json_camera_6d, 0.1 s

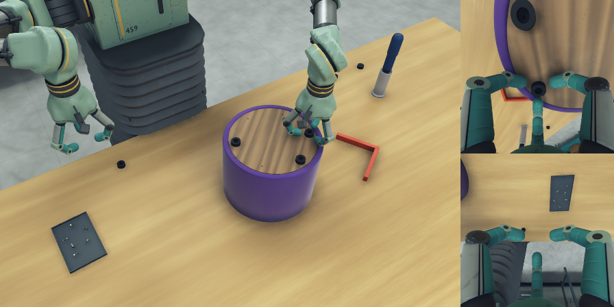R -319 -29 929, 0 65 76, -100 1 -1, 44, tips 0 -30 132, 26 15 132, -26 15 132. L 202 -48 1075, -1 65 76, -100 1 -1, 40, tips 0 29 133, 24 -13 132, -24 -13 132. Base. Camera 973, 0 -65 -76
{"right": {"position": [-0.319, -0.029, 0.929], "rotation": [0.011, 0.762, -0.648, -1.000, 0.007, -0.009], "gripper": 0.044, "thumb": [0.000, -0.030, 0.132], "index": [0.026, 0.015, 0.132], "middle": [-0.026, 0.015, 0.132]}, "left": {"position": [0.202, -0.048, 1.075], "rotation": [0.012, 0.758, -0.652, -1.000, 0.006, -0.012], "gripper": 0.040, "thumb": [0.000, 0.029, 0.133], "index": [0.024, -0.013, 0.132], "middle": [-0.024, -0.013, 0.132]}, "base": [0.000, 0.000, 0.000]}

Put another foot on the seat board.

{"right": {"position": [-0.318, -0.030, 0.929], "rotation": [0.011, 0.761, -0.648, -1.000, 0.007, -0.009], "gripper": 0.044, "thumb": [0.000, -0.031, 0.132], "index": [0.026, 0.014, 0.132], "middle": [-0.027, 0.014, 0.132]}, "left": {"position": [0.202, -0.048, 1.075], "rotation": [0.012, 0.758, -0.652, -1.000, 0.006, -0.012], "gripper": 0.039, "thumb": [0.000, 0.030, 0.133], "index": [0.022, -0.012, 0.131], "middle": [-0.021, -0.013, 0.131]}, "base": [0.000, 0.000, 0.000]}
